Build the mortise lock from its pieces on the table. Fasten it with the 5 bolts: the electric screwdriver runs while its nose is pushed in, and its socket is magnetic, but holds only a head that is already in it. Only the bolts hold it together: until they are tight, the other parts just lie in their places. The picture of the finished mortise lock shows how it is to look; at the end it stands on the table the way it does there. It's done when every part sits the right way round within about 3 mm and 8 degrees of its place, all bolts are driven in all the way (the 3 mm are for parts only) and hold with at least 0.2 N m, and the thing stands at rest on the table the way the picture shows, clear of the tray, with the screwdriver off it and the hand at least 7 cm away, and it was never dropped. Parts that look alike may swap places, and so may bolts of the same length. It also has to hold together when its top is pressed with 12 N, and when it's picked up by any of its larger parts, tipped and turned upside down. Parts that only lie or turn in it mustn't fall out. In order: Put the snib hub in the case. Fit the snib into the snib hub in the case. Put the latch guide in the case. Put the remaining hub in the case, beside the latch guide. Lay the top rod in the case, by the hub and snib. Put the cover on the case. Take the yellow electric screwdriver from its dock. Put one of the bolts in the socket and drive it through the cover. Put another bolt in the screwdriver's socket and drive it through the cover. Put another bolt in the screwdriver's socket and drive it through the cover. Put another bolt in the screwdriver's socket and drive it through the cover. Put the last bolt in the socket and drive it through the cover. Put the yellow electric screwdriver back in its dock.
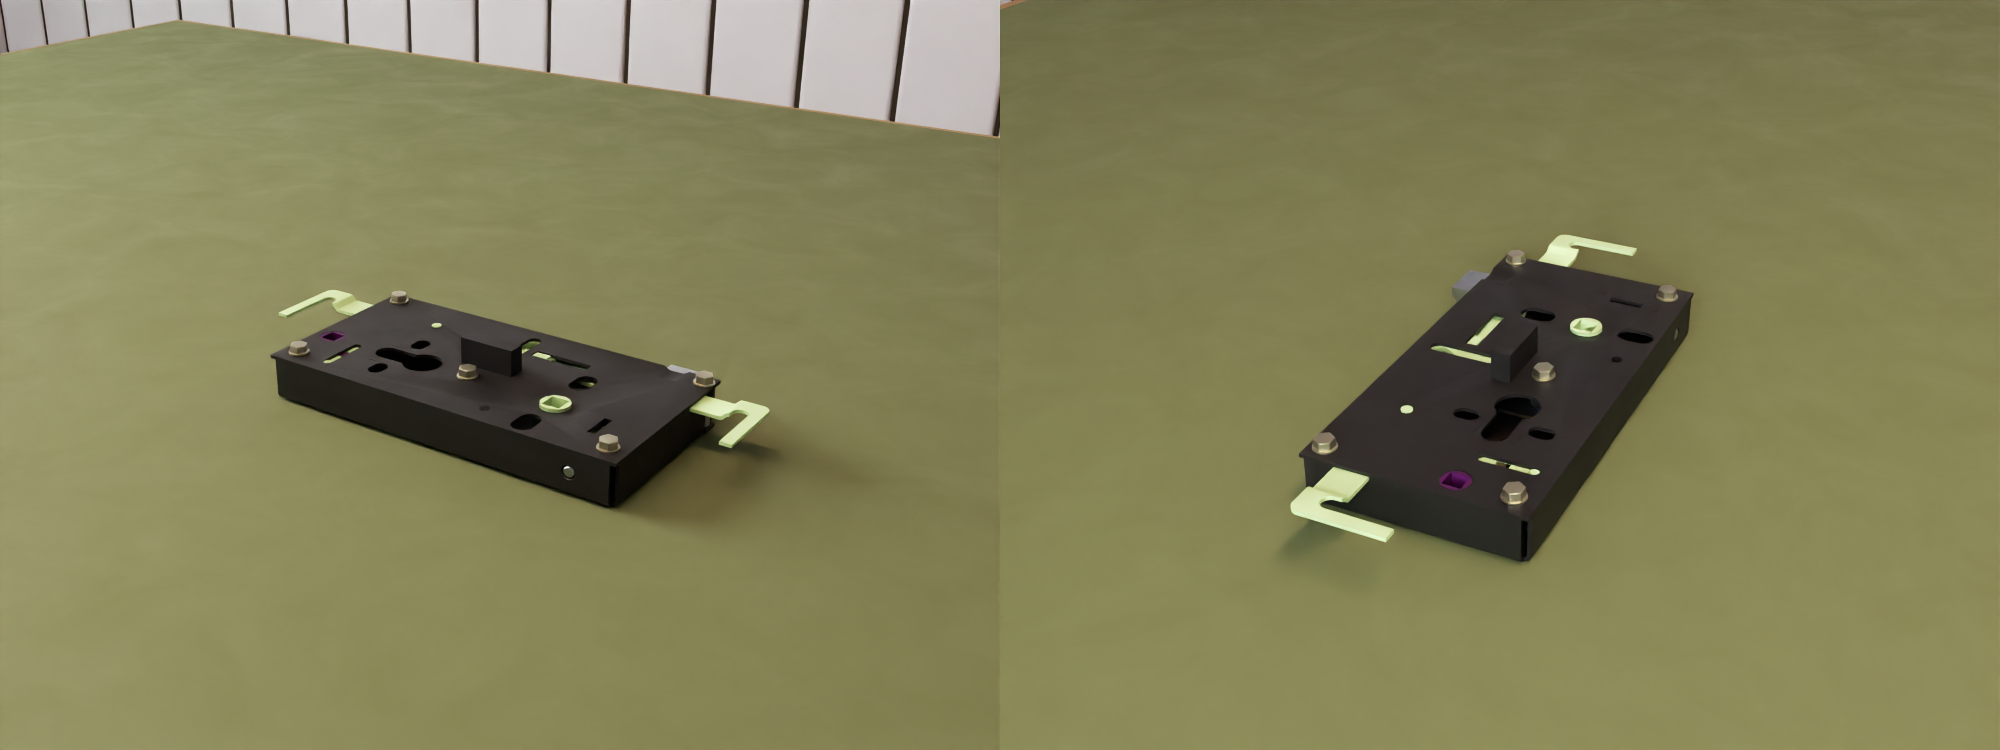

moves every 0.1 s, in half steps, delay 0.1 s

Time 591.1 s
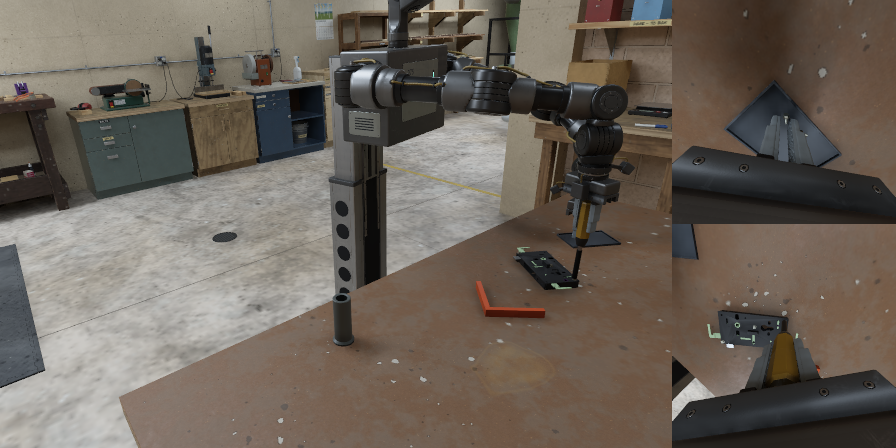C523 R641617498502600501539500408028e583537515 L677657569500600500577500564012e665559621

hold
L500502500500500500488
hold
hold
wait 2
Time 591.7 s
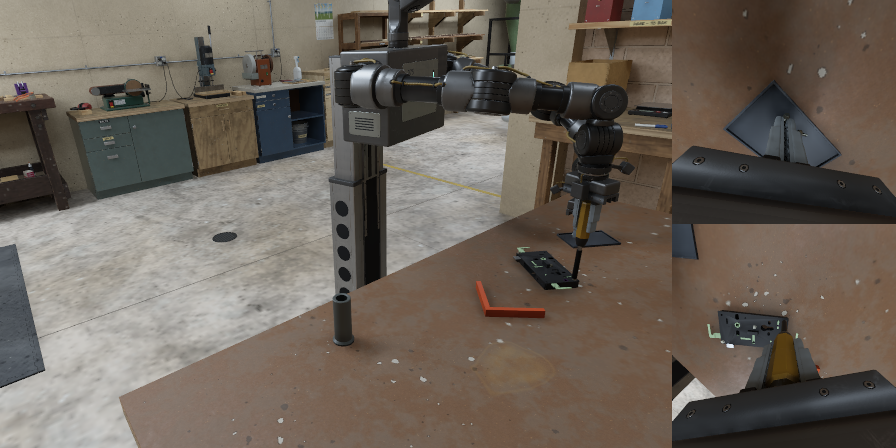C523 R641617498502600501539500408028e583537515 L677657569500600500577500564003e665559621

hold
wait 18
L498498499
L498490499
L500474500500502500500
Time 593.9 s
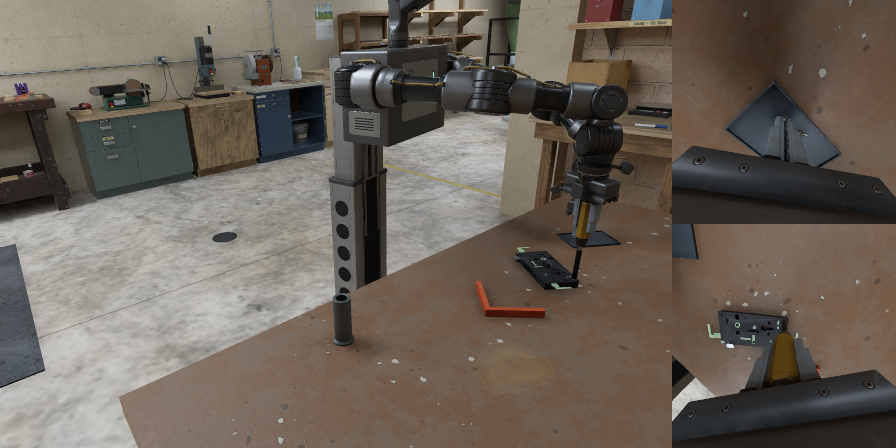C523 R641617498502600501539500408028e583537515 L677656568500600500577500563003e665559622

L497458501500506500500
L491452501495520502500
L485456501490536505500
L478466501483558507500e533468546
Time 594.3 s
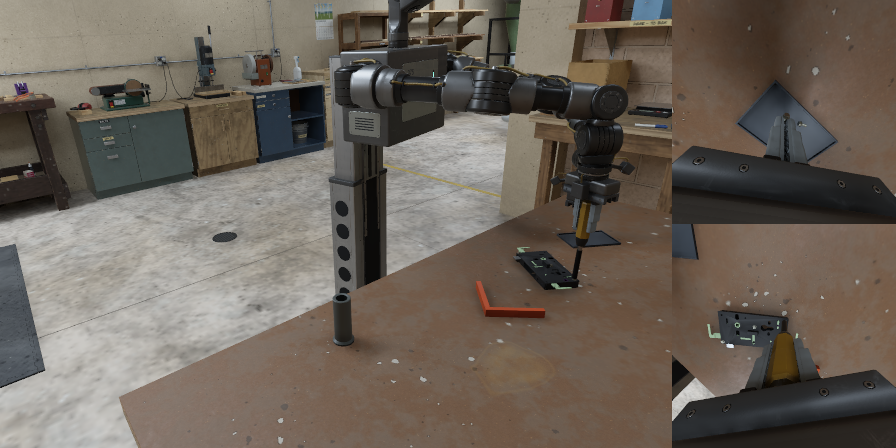C523 R641617498502600501539500408028e583537515 L676648568499600496585503552003e669553626

L470478502477576505500
L465484502471586503500
L465484502468590499500
L466484501467588497500e522486557
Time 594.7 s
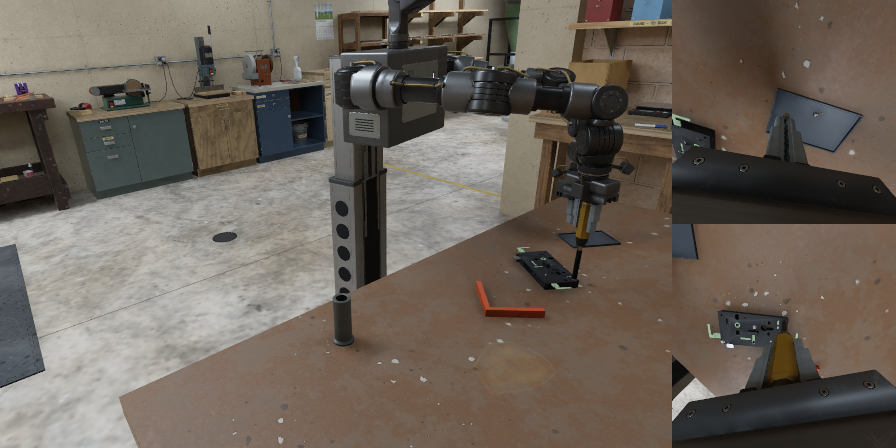C523 R641617498502600501539500408028e583537515 L669644569491598481600509497003e676549637

L466484501464588494500
L463484502464586489500
L463484504461586484500
L465482502458584481500e514492552
